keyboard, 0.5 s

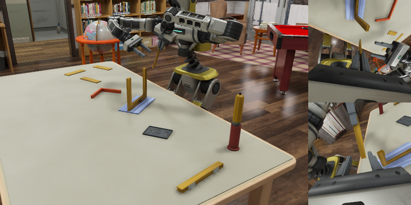R -44 368 1579, 77 47 -42, -58 27 -76, 48. L 33 322 1497, -23 85 48, -79 -45 42, 5. Base. Camera 613, 0 39 92, 100 0 0

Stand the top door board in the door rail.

R> a56 f27 w92 i3 q1 j10 z4 L> a11 f58 s80 k8 q6 x5
